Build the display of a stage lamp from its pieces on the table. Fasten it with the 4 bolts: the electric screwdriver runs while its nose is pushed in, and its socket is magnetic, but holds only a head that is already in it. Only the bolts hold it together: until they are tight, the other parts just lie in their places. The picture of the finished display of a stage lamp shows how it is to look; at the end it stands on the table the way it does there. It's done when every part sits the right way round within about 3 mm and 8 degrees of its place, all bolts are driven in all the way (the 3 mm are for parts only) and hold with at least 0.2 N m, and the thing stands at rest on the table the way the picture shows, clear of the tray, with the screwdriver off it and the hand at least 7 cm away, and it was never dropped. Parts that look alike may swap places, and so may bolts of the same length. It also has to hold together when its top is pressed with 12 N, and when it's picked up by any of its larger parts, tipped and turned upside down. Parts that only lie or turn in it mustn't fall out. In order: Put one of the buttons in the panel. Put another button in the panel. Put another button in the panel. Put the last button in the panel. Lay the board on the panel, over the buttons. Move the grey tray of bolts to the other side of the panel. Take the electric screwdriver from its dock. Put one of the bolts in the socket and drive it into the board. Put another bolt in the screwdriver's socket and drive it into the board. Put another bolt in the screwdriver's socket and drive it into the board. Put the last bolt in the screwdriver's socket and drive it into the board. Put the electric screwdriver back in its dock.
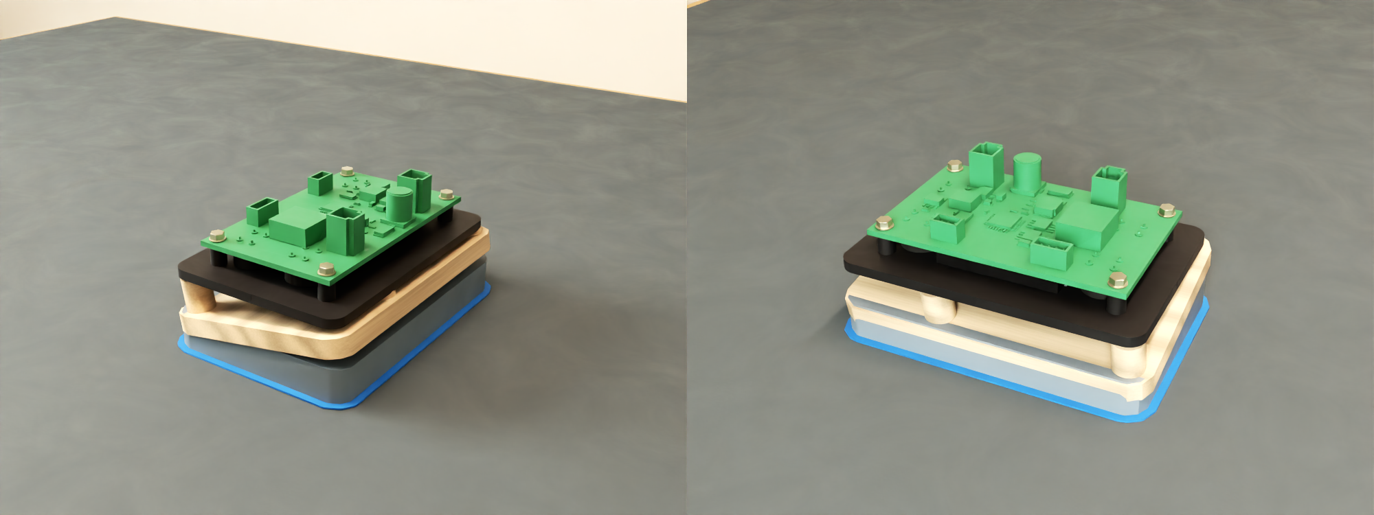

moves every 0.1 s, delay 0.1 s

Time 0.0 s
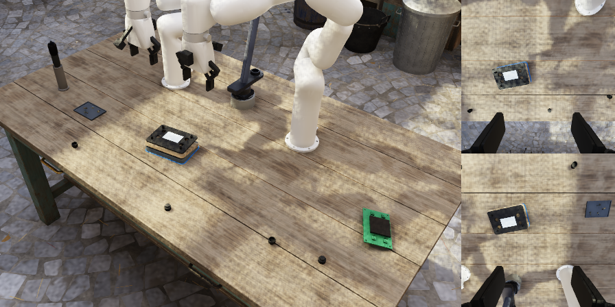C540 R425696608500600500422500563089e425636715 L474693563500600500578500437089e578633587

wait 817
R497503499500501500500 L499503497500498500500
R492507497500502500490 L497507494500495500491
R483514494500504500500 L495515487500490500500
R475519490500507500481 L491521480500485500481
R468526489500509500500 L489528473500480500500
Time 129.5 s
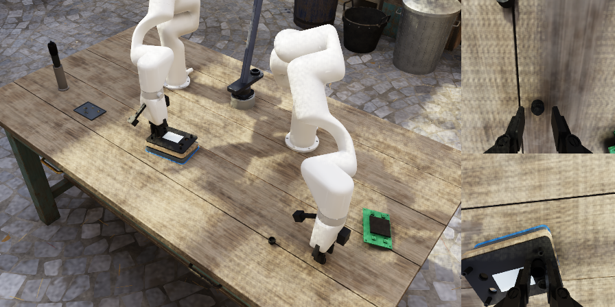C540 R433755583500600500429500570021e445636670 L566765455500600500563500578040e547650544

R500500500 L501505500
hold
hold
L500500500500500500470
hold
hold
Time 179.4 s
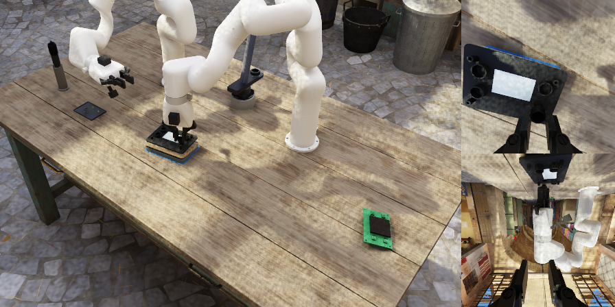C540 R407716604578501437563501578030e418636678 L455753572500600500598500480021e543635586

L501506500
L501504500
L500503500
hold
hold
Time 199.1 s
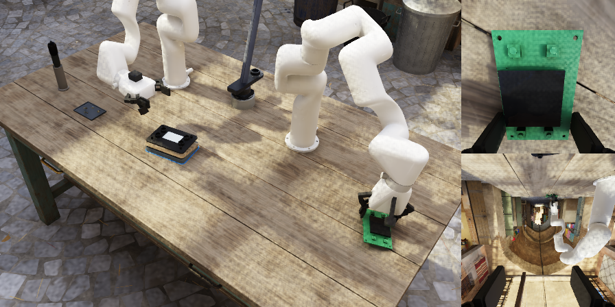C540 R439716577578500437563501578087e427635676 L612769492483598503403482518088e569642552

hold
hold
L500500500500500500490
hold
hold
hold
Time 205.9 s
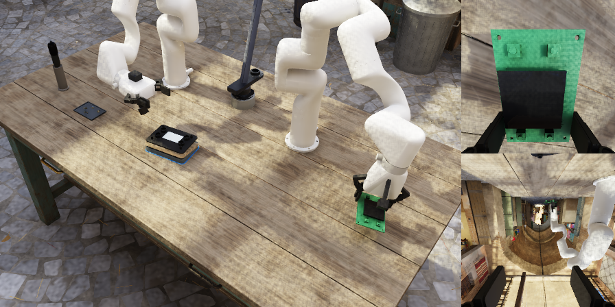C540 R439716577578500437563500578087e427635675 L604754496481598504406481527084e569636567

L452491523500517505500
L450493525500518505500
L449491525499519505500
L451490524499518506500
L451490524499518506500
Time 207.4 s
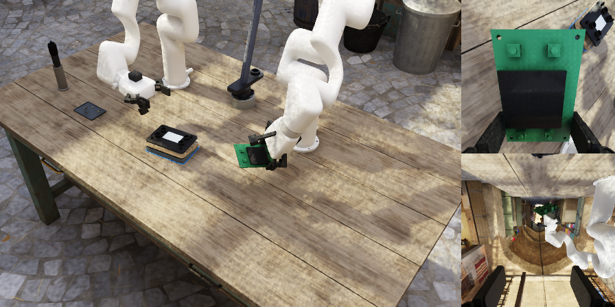C540 R439716577578500437563500578087e427635675 L525740534460588526480464591084e584636606

L448490524505515522500
L448490524504514524500
L448490525504514525500
L449490524504512525500
L449489523503511526500
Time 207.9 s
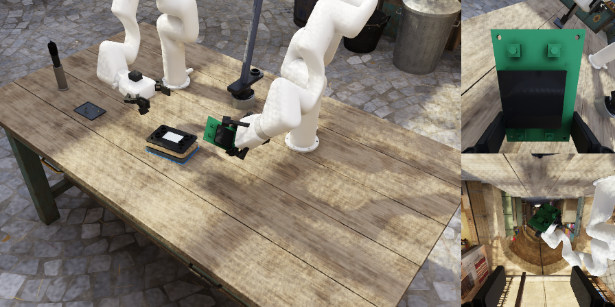C540 R439716577578500437563501578087e427635676 L498735547439565546522458588084e582634594

L449489523502510527500
L450489523501508527500
L449490524501507527500
L449490522501506528500
L449490522501505528500
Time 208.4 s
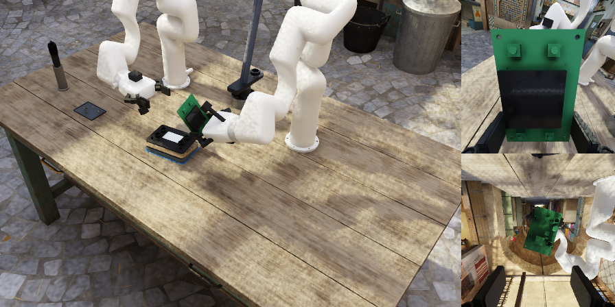C540 R439716577578500437563501578087e427635676 L471729560426532559554475581084e565632582

L452491521501503525500
L455493521500502523500
L463495517500500517500
L473498513501499511500
L482499509501499506500
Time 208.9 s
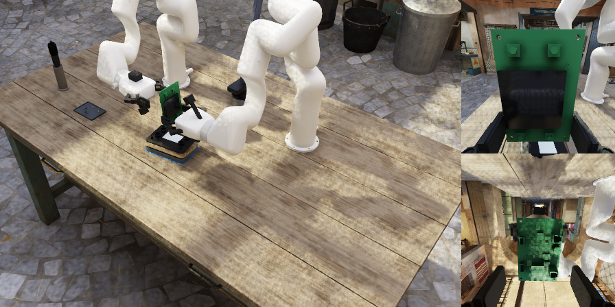C540 R439716577578500437563501578087e427635676 L448725571423503564564498577084e541637577

L491500505
L496500500
hold
hold
hold
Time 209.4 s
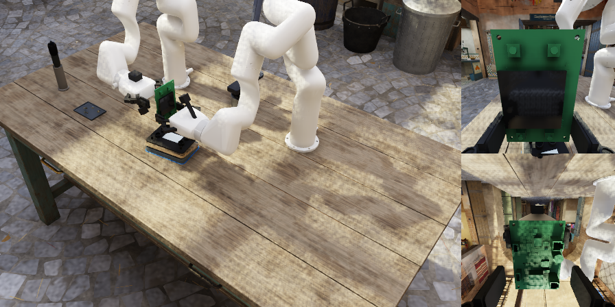C540 R439716577578500437563501578087e427635676 L445725573422500563563500578084e537639577

hold
hold
L500499500
hold
hold
hold
hold
hold
L500500500
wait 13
R502500498
R505500495
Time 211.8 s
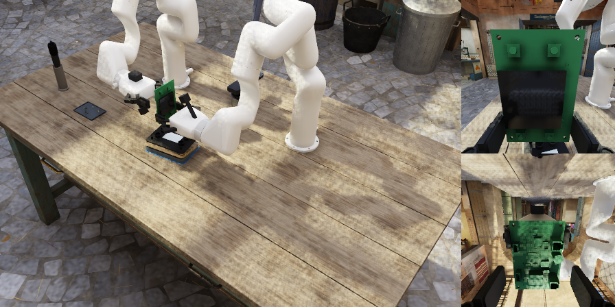C540 R439716577578500437563501578087e427635676 L445725573422500563563500578084e537639577

R509500491501499499500
R510499490
R510499490
R509500492
R508501494
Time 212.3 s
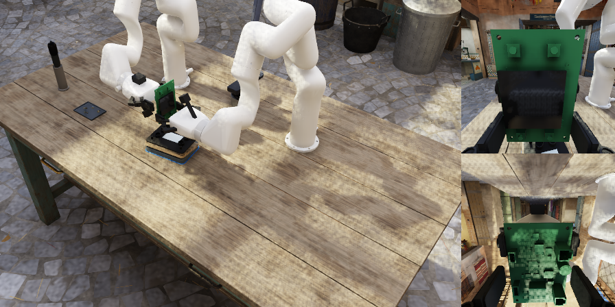C540 R444716573579500438562499579087e427635674 L445725573422500563563500578084e537639577

R506500495
R504500496
R503499497
hold
hold
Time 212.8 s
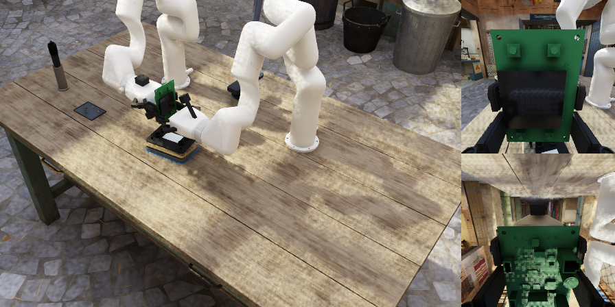C540 R447716571578500438562499578087e428636673 L445725573422500563563500578084e537639577

hold
R500501500500500500490
hold
R500500500
hold
hold
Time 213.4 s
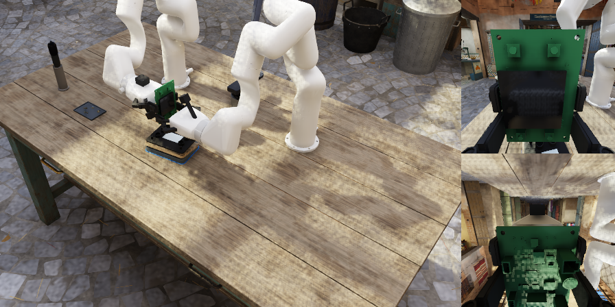C540 R447716571578500438562499578084e428636673 L445725572422500563563500578084e537639577

hold
R500500500500500500490
hold
hold
hold
hold
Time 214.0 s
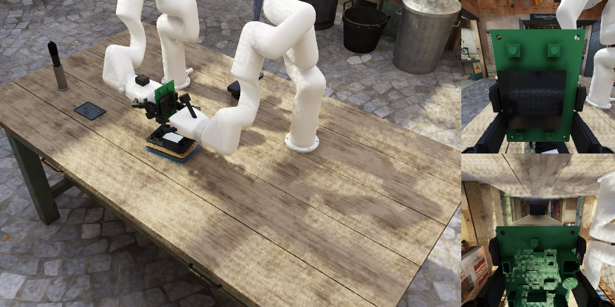C540 R447716571578500438562499578084e428635673 L445725573422500563563500578084e537639577

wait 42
L500500500499500500514
hold
hold
hold
R499500501 L501500499
R496500503 L504500497
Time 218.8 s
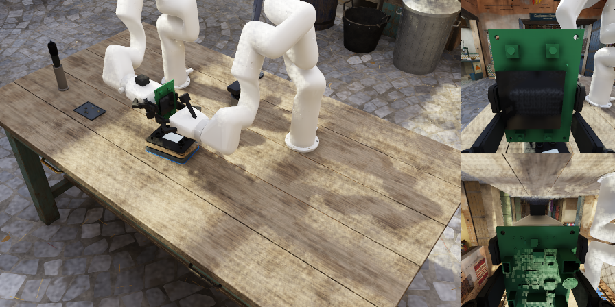C540 R447716571578500438562499578084e428635673 L445725573422500563563500578089e538639577

R494501505503500499500 L508500493
R492502506508500498500 L513500488
R493504507514501497500 L517500485499500499500
R494506506520502497500 L522500482497500496500
R499509505525502496500 L525499480494501493500
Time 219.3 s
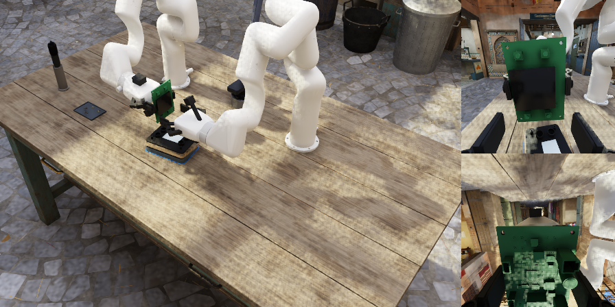C540 R443717573578505438562489577084e428635675 L450725568422501563563500578089e539638576

R501510503529504495500 L527500478490500488500
R502511502530506494500 L527500481486501483500
R502510501530507495500 L528500481483501479500
R502511502530508495500 L529500481481500476500
R501510502530510495500 L529499480479500475500
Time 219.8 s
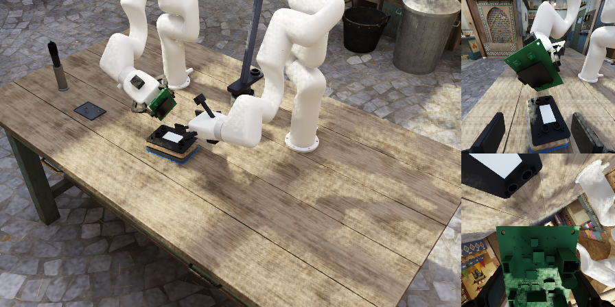C540 R443722575575529441565448556084e433633682 L464725558426531560563500577089e559633581

R501511502530512496500 L528498479478500475500e545501516
R501511502529513497500 L529499479479501475500
R501510501528515497500 L529498479478501475500
R501510502527516497500 L529498478479500475500
R503510502527517497500 L529497478478500475500
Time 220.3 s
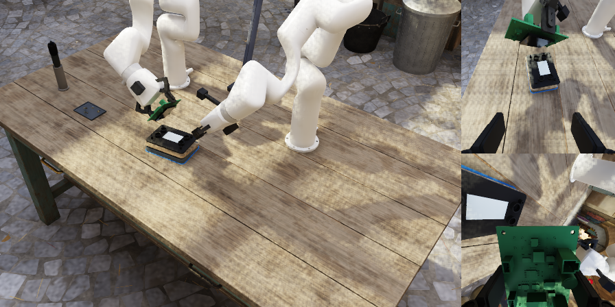C540 R444728576565555448567426506084e436632686 L480725548451577541563499578089e580633590

R501510502526518498500 L530499479479500475500
R501510502526519499500 L528498481480501476500
R501510502525520500500 L524498483483500479500
R501511502524522500500 L519497487486500483500
R501511503522523501500 L513498491491500488500
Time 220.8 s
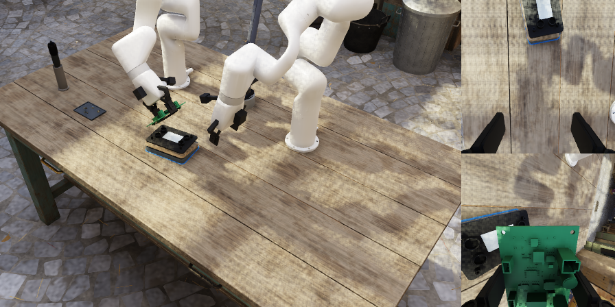C540 R444734577551575459556434450084e438632687 L495724538488599509563500578089e582634597

R501510502522524502500 L508498494494501493500
R501510502521525503500 L504500498497501496500
R501511503520525503500
R501509502518526504500 L499500501500500499500
R501509502517526505500
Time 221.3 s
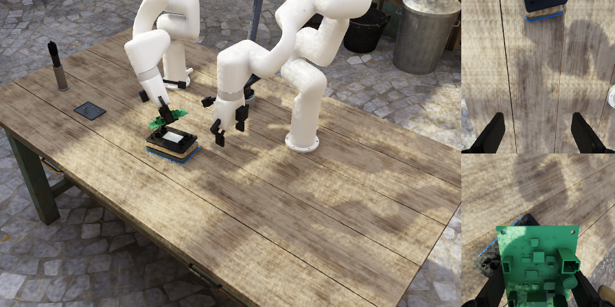C540 R445739578533590473526464411084e438632684 L499724535500600500563500577089e581634598

R501510503517527506500 L500500500
R500510503515527507500
R501509503514528508500
R501510502512526508500
R501512502510523508500
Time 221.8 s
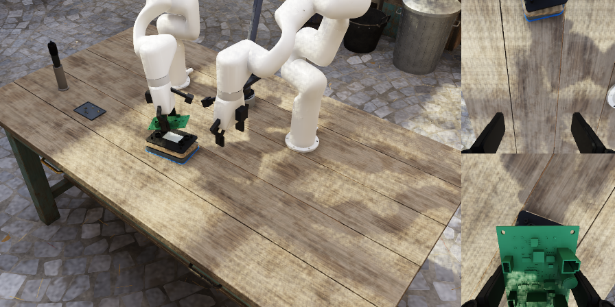C540 R445745580512599489481492402084e437633678 L499723535500600500563500578089e580634598

R500514502508519507500
R501515501505513505500
R499516500502507503500
R499515501501503501500
R500512501
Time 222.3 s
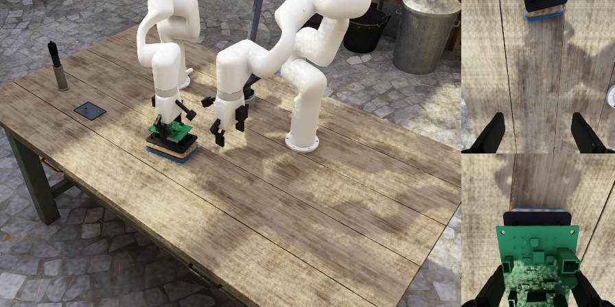C540 R445752580500600499454499411084e436636670 L499723535500600500563500578089e580634598

R500509500
R500505500
hold
hold
hold
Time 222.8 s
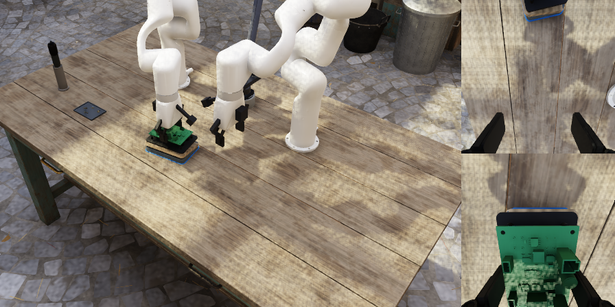C540 R445756581500600500453500412084e436637667 L499723535500600500563500578089e580634598

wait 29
R500501500
R500502499
R501504500
R501505500499500501500
R501506500
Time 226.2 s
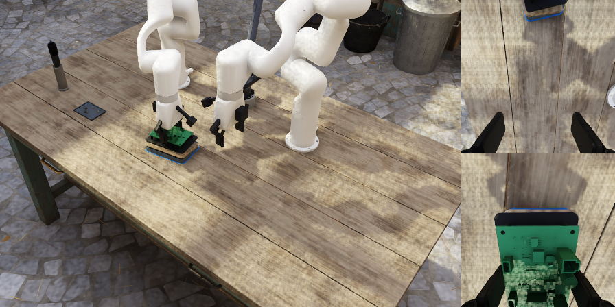C540 R446757580500600499453499412084e436637667 L499723535500600500563500578089e580634598

R500505500
R500503500
R500502500
hold
hold
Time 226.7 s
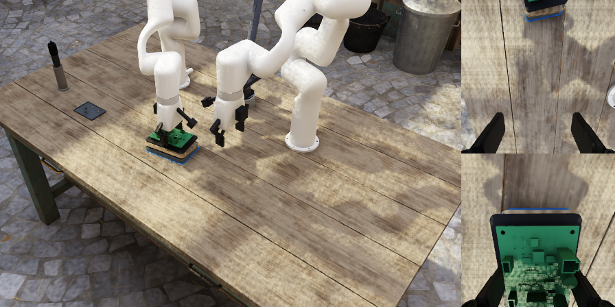C540 R446759580499600499453499412084e436637666 L499723535500600500563500578089e580634598

hold
hold
hold
hold
hold
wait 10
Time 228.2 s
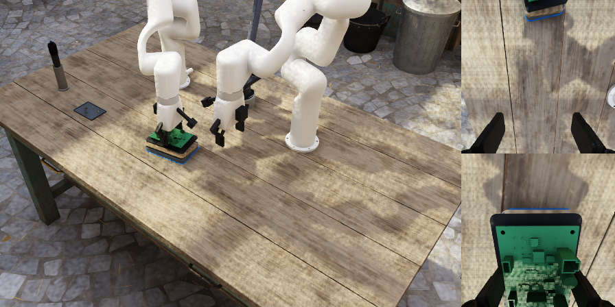C540 R446759580499600499453499412084e436637666 L499723535500600500563500578089e580634598

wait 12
R500500501
R500499501
R500498500
R500497499
hold
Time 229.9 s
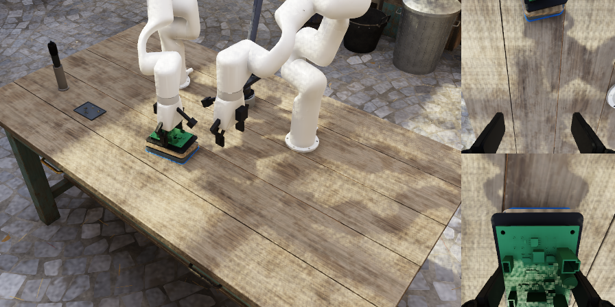C540 R446759581499600499453499412084e436637666 L499723535500600500563500578089e580634598

R500499499
R500501500
R500502500
R500502500
hold
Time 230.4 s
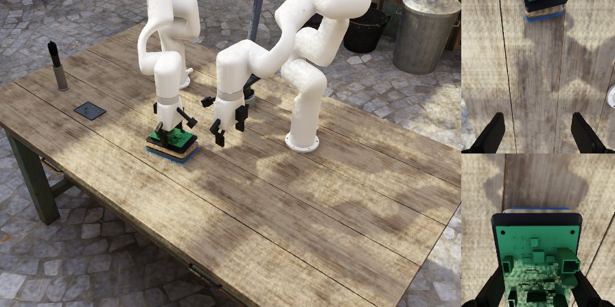C540 R446759580499600499453499412084e436637666 L499723535500600500563500578089e580634598

hold
hold
hold
hold
hold
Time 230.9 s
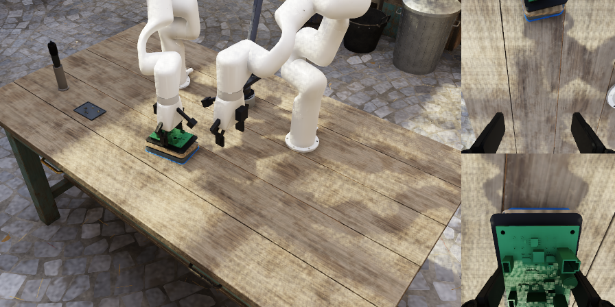C540 R446759580499600499453499412084e436637666 L499723535500600500563500578089e580634598

hold
hold
hold
hold
hold
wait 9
